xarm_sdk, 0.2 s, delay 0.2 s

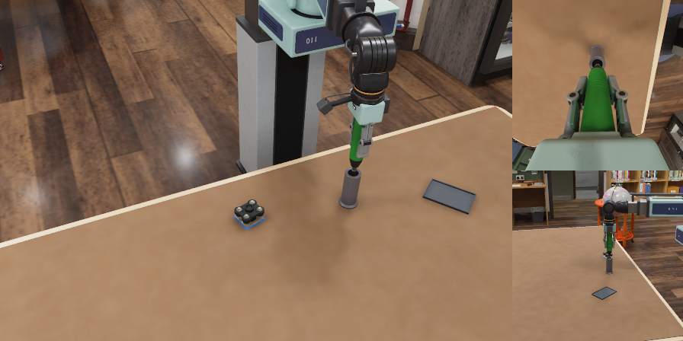R 549 -155 181, -1 2 -100, -98 18 2, 33. Base. Camera 1270 -720 879, -69 30 -66, 40 92 0
arm.set_servo_cartesian([548.5, -155.1, 181.3, 179.1, 0.7, -100.3])
arm.set_gripper_position(290)
base.move(0.0, 0.0, 0.0)

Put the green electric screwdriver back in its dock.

arm.set_servo_cartesian([548.3, -155.2, 167.4, 179.2, 0.7, -100.4])
arm.set_gripper_position(203)
